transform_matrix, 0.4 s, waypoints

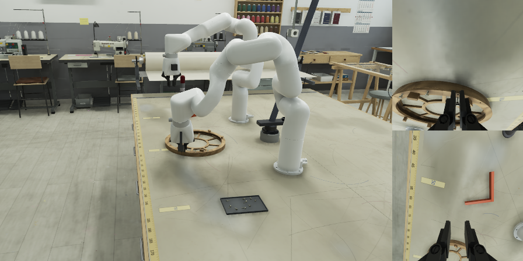R 469 -431 231, 0 0 -100, -97 -25 0, 24. L 495 136 54, -12 -35 -93, 97 -24 -4, 6. Camera 728 1462 645, -20 -91 -35, -98 21 2
right matrix: 0.254 -0.967 0.004 0.469 -0.967 -0.254 0.002 -0.431 -0.001 -0.005 -1.000 0.231; gripper: 0.024
left matrix: 0.205 0.971 -0.124 0.495 0.906 -0.236 -0.351 0.136 -0.370 -0.041 -0.928 0.054; gripper: 0.006

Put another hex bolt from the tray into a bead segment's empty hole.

right matrix: 0.254 -0.967 0.004 0.469 -0.967 -0.254 0.003 -0.431 -0.002 -0.005 -1.000 0.231
left matrix: 0.204 0.971 -0.124 0.495 0.906 -0.236 -0.351 0.135 -0.370 -0.040 -0.928 0.051; gripper: 0.000
